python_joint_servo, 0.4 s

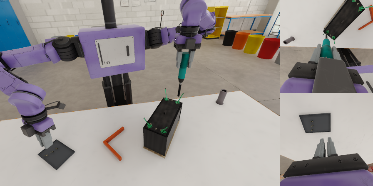R joints 65 86 104 126 -77 -100 113, 409 -367 901, 9 -13 -99, 66 75 -4, 12. L joints 118 70 88 125 -20 -131 86, 378 250 1116, 1 0 -100, -34 -94 0, 37. Torso joints 755. Base. Camera 824 -102 1334, -79 25 -56, 33 94 -4
right.servo_j([1.139, 1.498, 1.810, 2.200, -1.337, -1.743, 1.976])
right.gripper.move(0.012)
left.servo_j([2.062, 1.218, 1.541, 2.183, -0.346, -2.292, 1.505])
left.gripper.move(0.037)
torso.move(0.755)
base.move(0.000, 0.000, 0.000)

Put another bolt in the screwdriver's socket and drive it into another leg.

right.servo_j([1.071, 1.621, 1.692, 2.143, -1.446, -1.533, 2.326])
right.gripper.move(0.020)
left.servo_j([2.063, 1.218, 1.541, 2.182, -0.344, -2.293, 1.506])
left.gripper.move(0.000)
torso.move(0.756)
